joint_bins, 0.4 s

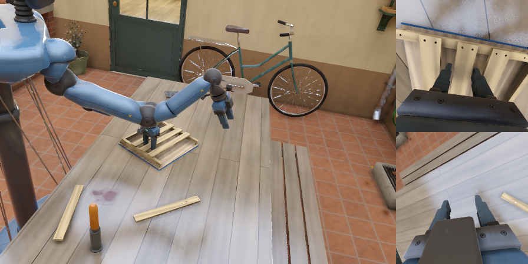R joints 30 62 72 0 -108 29, 677 -560 358, 38 -21 -90, -82 -54 -22, 56. L joints -45 41 60 0 -101 61, 495 -197 54, 1 1 -100, -27 96 0, 44. Torso joints 598. Base. Camera -210 -1428 1065, 54 65 -54, 81 -58 12

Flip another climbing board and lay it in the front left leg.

128 128 128 128 128 128 152 128 129 135 128 120 128 120 128 128 128 128
